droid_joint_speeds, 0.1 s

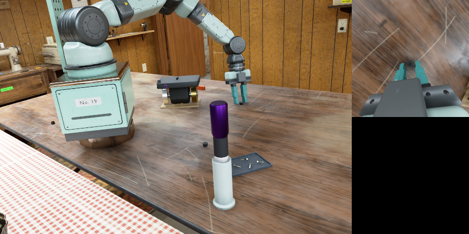R joints -45 75 -31 72 28 44 93, 523 197 16, 3 -20 -98, -98 -18 0, 27. Camera 243 -975 408, 0 94 -35, 99 -4 -10

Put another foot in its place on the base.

[0.00, 0.00, 0.00, 0.00, 0.00, 0.00, 0.00, 0.89]
